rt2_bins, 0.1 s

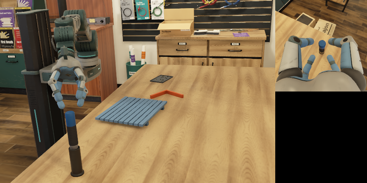R 444 -738 1025, 32 -62 -72, -86 13 -49, 68, tips 0 -44 158, 43 0 158, 0 43 158, -43 0 158. Base. Camera 994 -1666 1400, -30 90 -32, 95 30 -5

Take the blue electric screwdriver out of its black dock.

0 129 126 129 128 128 128 146 128 128 128 128 128 128 128 128 128 128 128 128 128 128 128
